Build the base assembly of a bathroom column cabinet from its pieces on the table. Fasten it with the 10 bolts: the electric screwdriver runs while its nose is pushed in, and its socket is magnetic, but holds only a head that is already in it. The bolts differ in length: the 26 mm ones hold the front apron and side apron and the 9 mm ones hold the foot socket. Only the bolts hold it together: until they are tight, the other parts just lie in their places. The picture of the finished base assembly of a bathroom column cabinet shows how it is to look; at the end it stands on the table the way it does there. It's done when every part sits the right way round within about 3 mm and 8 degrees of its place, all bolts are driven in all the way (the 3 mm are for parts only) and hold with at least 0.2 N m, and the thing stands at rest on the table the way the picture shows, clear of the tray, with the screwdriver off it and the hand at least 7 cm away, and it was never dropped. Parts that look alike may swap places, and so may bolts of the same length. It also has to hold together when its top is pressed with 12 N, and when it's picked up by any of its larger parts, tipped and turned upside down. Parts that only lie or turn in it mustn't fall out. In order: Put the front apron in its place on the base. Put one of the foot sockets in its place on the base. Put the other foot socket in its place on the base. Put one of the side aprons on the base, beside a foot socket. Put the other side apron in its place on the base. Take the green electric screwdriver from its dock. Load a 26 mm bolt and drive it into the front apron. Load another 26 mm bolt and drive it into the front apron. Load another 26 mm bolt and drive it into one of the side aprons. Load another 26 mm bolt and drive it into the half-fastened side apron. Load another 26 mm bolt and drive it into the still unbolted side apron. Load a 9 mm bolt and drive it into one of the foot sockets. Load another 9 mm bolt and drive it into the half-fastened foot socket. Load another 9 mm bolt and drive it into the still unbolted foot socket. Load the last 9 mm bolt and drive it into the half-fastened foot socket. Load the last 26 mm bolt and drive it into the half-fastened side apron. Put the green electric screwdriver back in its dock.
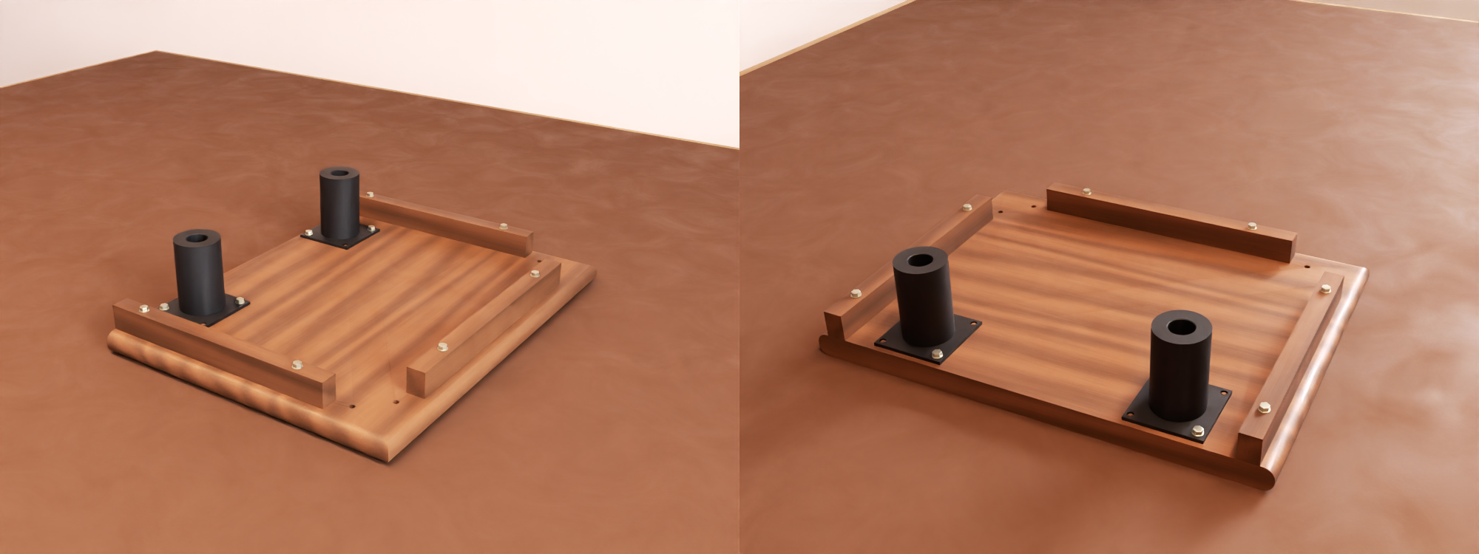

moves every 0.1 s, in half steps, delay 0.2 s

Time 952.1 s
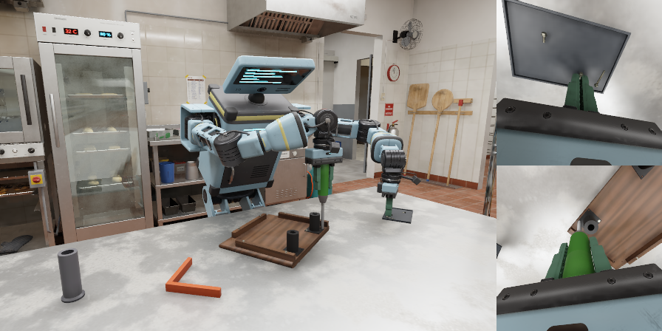C511 R562569494501600499407501463034e488536502 L635607535500600500451500413002e639532609

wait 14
L500500500
R500506500502496501500 L500496500
R500490500e497480496 L500488500
R500452500e497440492 L500476500
R500426500500498500500e499418493 L496466498498502499500
R500430500e499432497 L486460497496508498500
R498456499501498498500e495458497 L474458494495516497500
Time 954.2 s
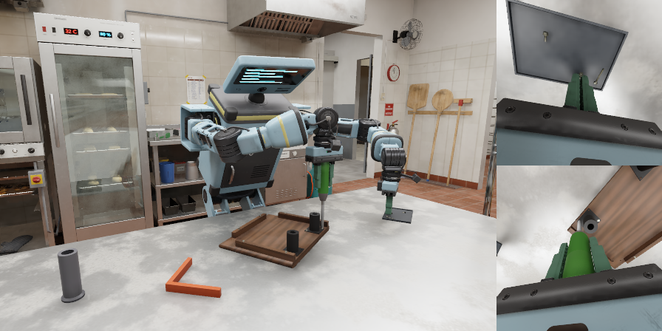C511 R562565494501600499408500461034e488530501 L635604535500600500451500413002e639531610

R493466496504494495500e484468492 L461464490492526494500
R487464496509488491500e470474488 L448472488489534490500
R478462494512480484500 L436478484486540489500
R471468490518474477500 L428484483483544489500
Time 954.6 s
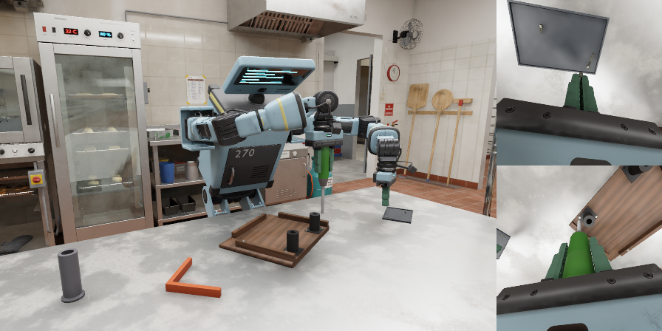C511 R561554494502600501409502458034e486519500 L629596533502600496441498420002e640528611

R464480487521470475500 L424490483483546489500
R459484484522468473500 L426486484482546487500e498492490
R457486483523466471500e438528481 L424484483481544489500
R456488485523466471500 L422482482482544491500
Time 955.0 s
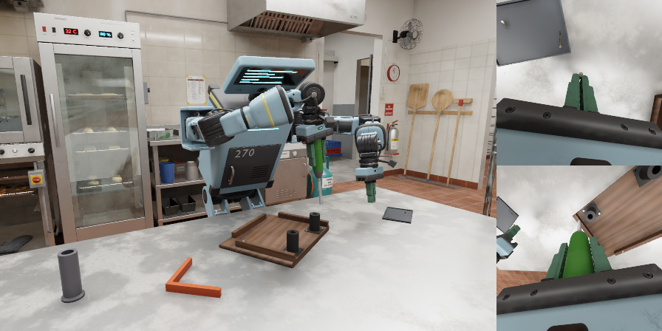C511 R556547492516598515420522444034e475520496 L614591530508598482418496443002e639527611

R458484486522466473500 L423482480481546493500
R459490489523466476500 L422486482480546495500
R467492495520470477500 L421484479480546499500
R476500499516478481500 L420484481479546503500
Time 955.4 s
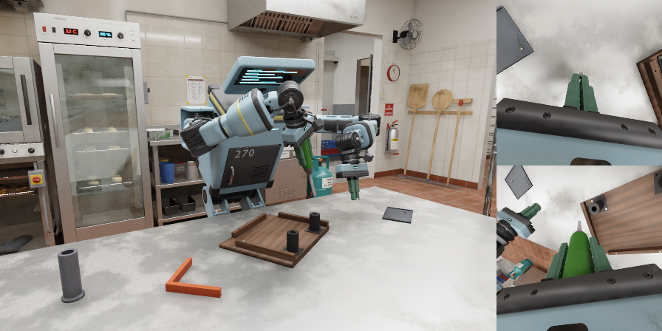C511 R546544489530588537444547432034e463527492 L598588526506594466403497475002e638525607

R487506505511486487500 L418482485478546505500
R496510507506490492500 L419482487480546504500
R503512508 L420480486480546504500
R504508506 L421482484479544506500e492502480
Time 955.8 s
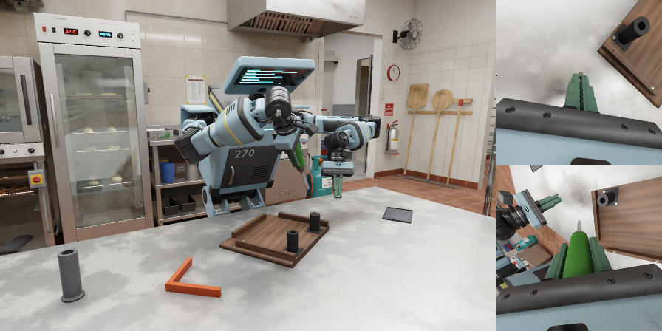C511 R541544488534578553464563431034e459532492 L580584522491587452401496510002e637527604

L427486480480538504500
R499500502 L437490478485532504500
L450494480490524502500
L464496482493514501500
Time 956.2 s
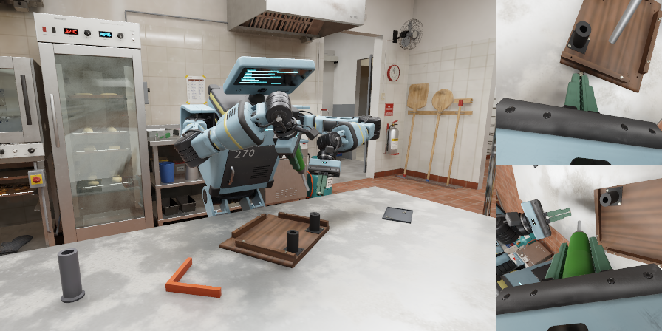C511 R541546490534577554467564431034e459534492 L563580518472579445409497542002e635528600

L480498486
L492500489499502502500
hold
hold
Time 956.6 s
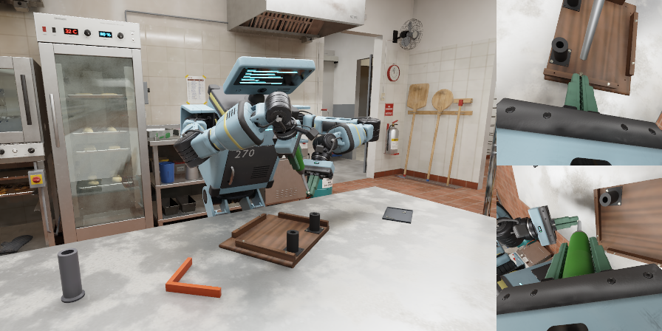C511 R541546490534577554467564431034e459534492 L555579514465576445415499553002e633529594

hold
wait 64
L498498499
L497496496
L498492495
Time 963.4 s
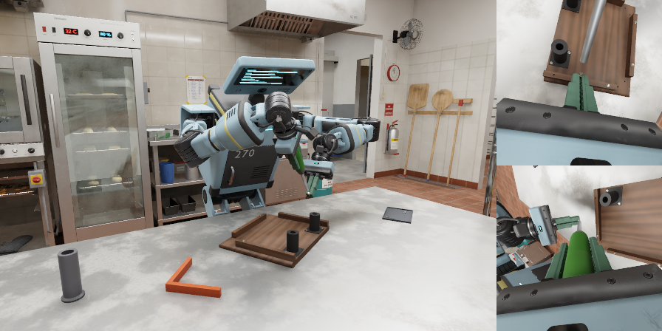C511 R541546490534577554467564431034e459534492 L555579514464575445415498553002e632529594

L498490495
L496490494
L496492494
L498492495
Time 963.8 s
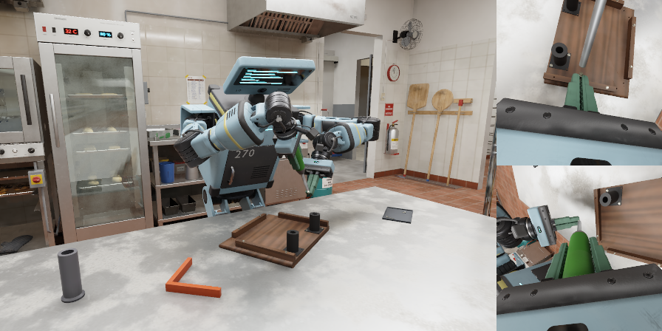C511 R541546490534577554467564431034e459534492 L554578512464575445415498553002e632528593

hold
L499498497
hold
L500500500
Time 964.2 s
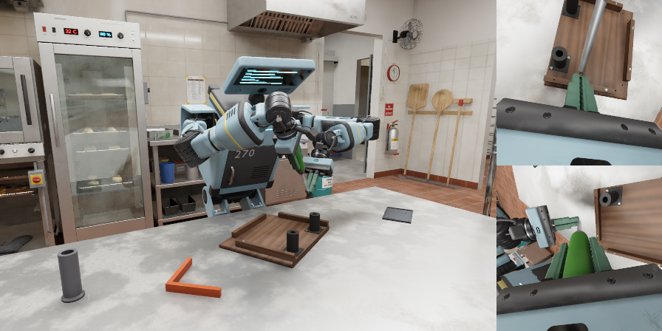C511 R541546490534577554467564431034e459534492 L554576511464575445415498553002e631527592

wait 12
L500498500
L498496499
L497494496
L497494496
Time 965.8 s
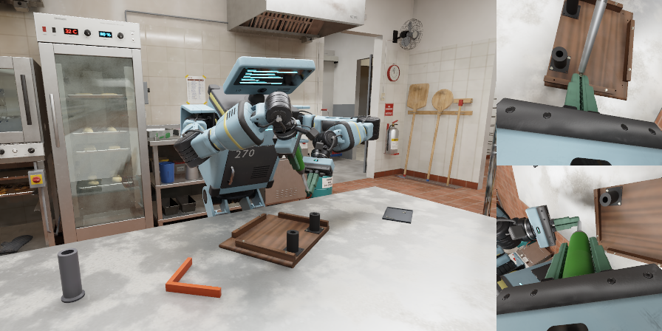C511 R541546490534577554466564431034e459534492 L554576511464575445415498553002e631527592

L497494496
L498494495
L498494495
L496492494
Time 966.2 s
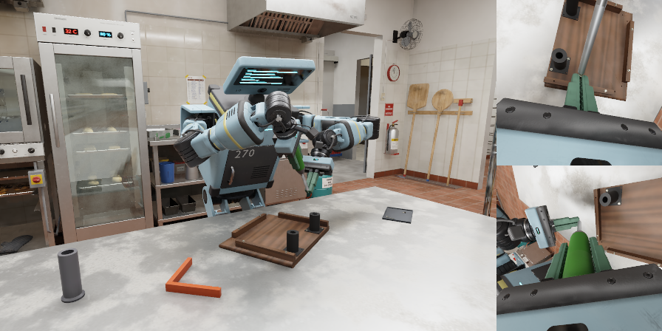C511 R541546490534577554466564431034e459534492 L553576511464576445415498553002e631527591

L496492494
L496490494
L495490493
L495488493
